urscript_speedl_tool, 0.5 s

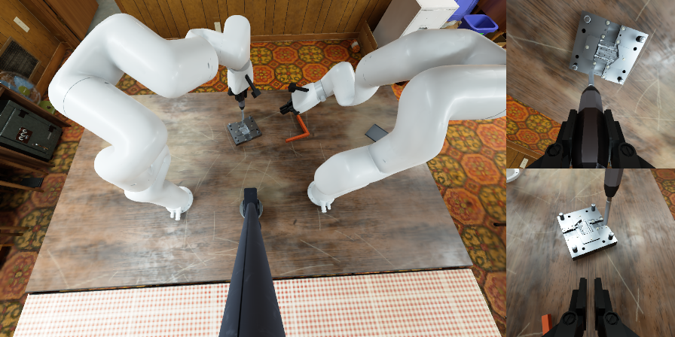R 152 632 543, -77 64 -4, -5 0 100, 8. L -53 571 572, -3 100 6, -73 2 -68, 29. Camera 782, 0 93 36, 100 0 0

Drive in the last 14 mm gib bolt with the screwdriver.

speedl(in_tool([0.000, 0.000, 0.000, 0.00, 0.00, 0.00]), a=5) # right
rq_move(229) # right
speedl(in_tool([0.036, 0.009, 0.005, 0.00, 0.00, 0.00]), a=5) # left
rq_move(254) # left
